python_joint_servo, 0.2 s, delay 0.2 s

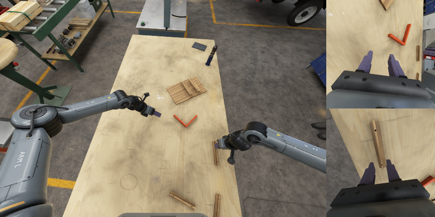R joints 71 74 -104 122 -65 -21 139, 307 -358 70, 0 -1 -100, 9 100 -1, 34. L joints 79 32 -111 84 -32 16 -65, 521 46 92, 1 -62 -79, -51 -68 52, 46. Torso joints 442. Base. Head 0 64. Camera 222 0 794, 44 0 -90, 0 -100 0
right.servo_j([1.236, 1.290, -1.815, 2.128, -1.128, -0.372, 2.429])
right.gripper.move(0.034)
left.servo_j([1.382, 0.557, -1.940, 1.472, -0.552, 0.280, -1.143])
left.gripper.move(0.046)
torso.move(0.442)
base.move(0.000, 0.000, 0.000)
head.move(0.002, 1.118)

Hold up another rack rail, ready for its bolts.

right.servo_j([1.151, 1.240, -1.840, 2.037, -1.015, -0.410, 2.362])
head.move(0.004, 1.118)
